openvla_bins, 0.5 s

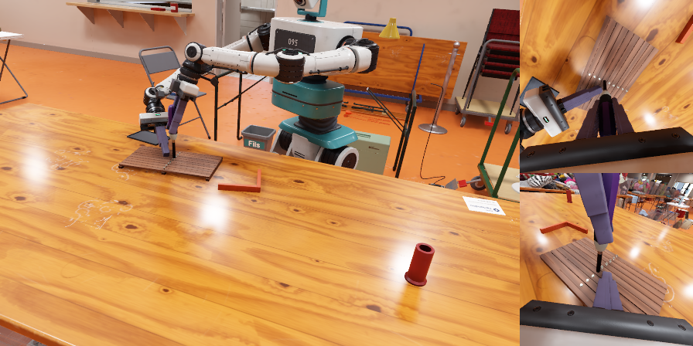R -329 -73 1317, 32 83 -45, -91 12 -41, 0. L -295 -150 1259, -37 89 27, 43 43 -80, 27. Base. Camera 570, 7 -89 -44

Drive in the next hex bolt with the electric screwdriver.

128 128 128 128 128 128 1 128 129 129 128 128 128 0 128 128 128
